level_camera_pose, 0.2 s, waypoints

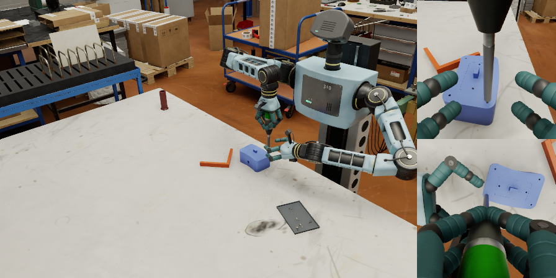R 204 724 1308, 0 100 -2, -75 2 66, 0, tips 20 -6 126, 19 6 127, -19 13 130, -19 -16 130. L 215 824 1297, -64 30 71, 74 0 67, 54, tips 19 35 118, 19 -35 118, -19 -35 118, -19 35 118. Base. Camera 929, -3 51 86, 100 6 0
R551681577500600498425502566000t500500500i500500500m500500500r500500500 L554706574436530571574500567054t500500500i500500500m500500500r500500500 B500500500

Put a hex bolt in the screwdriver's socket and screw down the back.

R551681576500600498425501566000t499515491i500473480m500464474r500538474 Li500499501
